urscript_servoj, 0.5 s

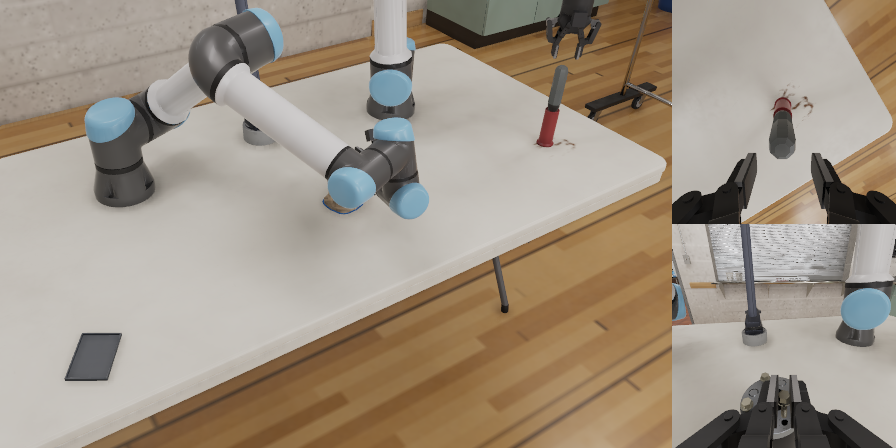R joints 23 51 58 32 56 7, 442 32 164, -96 20 -18, 20 98 0, 10. L joints -50 -4 104 99 90 -88, 454 685 281, 1 0 -100, 61 80 0, 50. Camera 1531 -727 985, -66 43 -61, 54 84 1
servoj([0.3996, 0.8887, 1.0078, 0.5509, 0.9814, 0.1203]) # right
rq_move(226) # right
servoj([-0.8780, -0.0779, 1.8152, 1.7351, 1.5705, -1.5292]) # left
rq_move(105) # left

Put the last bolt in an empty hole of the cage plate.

servoj([0.4000, 0.9013, 1.0058, 0.5483, 0.9804, 0.1177]) # right
rq_move(254) # right
